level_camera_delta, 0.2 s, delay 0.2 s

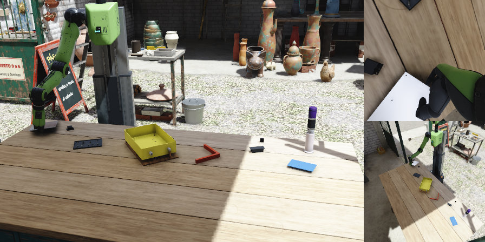R -823 782 1973, -30 69 66, 6 71 -71, 22, tips 17 21 106, 17 72 108, 6 43 74, -10 40 66. Base. Camera 1590, -1 37 93, 100 3 0

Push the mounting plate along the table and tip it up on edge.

R499493503487498504499t500500500i500498499m500500500r500500500
